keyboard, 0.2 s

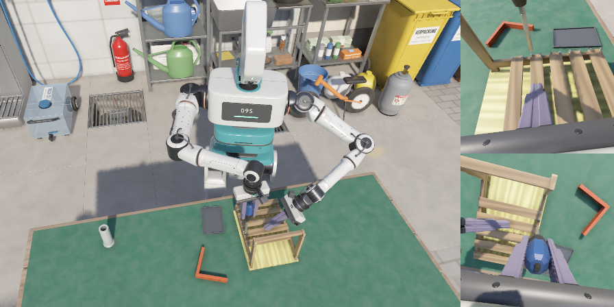R 122 1178 833, 0 100 0, -96 0 -30, 34. L 219 1323 869, -69 69 -20, -28 -1 96, 0. Base. Camera 1395, 3 71 71, 100 -4 0

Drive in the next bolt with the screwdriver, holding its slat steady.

R> x34
